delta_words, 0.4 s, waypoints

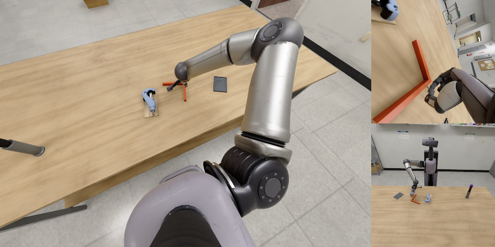R -2 518 491, 27 96 7, -31 2 95, 0, tips 15 33 90, 16 45 91, 6 37 58, -8 35 51. Base. Head -24 64. Camera 561, 0 90 44, 100 0 0

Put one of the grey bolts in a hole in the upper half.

R left 34 up 4 near 2 tipaway 2 ccw 14 tipright 3 open 1t500501500i500499500m500501499r500500499 E501500
